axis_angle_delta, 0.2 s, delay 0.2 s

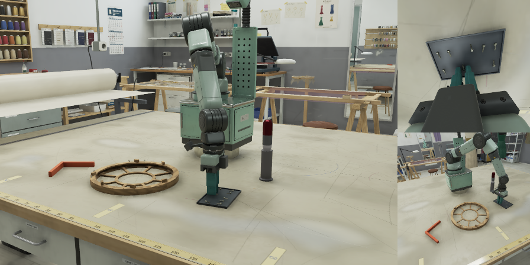R 434 233 19, 0 0 -100, 98 20 0, 11. Camera 1460 827 465, -83 -52 -22, -53 85 0

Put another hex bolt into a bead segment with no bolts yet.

position: 0.0 0.0 -0.3; gripper: 1.1
